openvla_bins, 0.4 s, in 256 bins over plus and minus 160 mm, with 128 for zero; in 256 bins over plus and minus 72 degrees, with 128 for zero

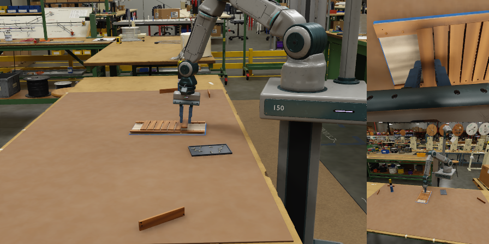R 9 -8 1810, -5 96 29, -100 -7 5, 24. Base. Camera 547, -2 -96 -28

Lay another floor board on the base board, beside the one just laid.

128 133 129 128 128 128 47 128 128 128
